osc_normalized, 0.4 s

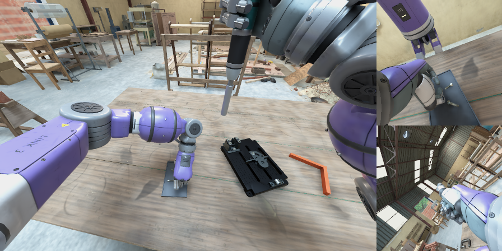R 438 36 541, 0 99 14, 99 -2 15, 0, tips 54 100 78, 22 35 61, 5 32 59, -12 29 54. L 397 101 19, -3 21 -98, 98 18 0, 2, tips 18 -34 107, 19 -60 108, 6 -43 74, -10 -41 66. Base. Head 10 42. Camera 182 15 515, 73 13 -67, 18 -98 0

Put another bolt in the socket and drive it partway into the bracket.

[0.000, 0.000, 0.000, 0.000, 0.000, 0.000, 1.00, 0.000, 0.000, 0.000, 0.000, 0.000, 0.000, 0.000, 0.000, 0.000, 0.000, 0.000, 0.000, -0.016, 0.096, -0.013, -0.013, -0.002, 0.014, 0.95, 0.000, 0.000, 0.000, 0.000, 0.000, 0.000, 0.000, 0.000, 0.000, 0.000, 0.000, 0.000, 0.000, 0.000, 0.000, 0.000, 0.000]
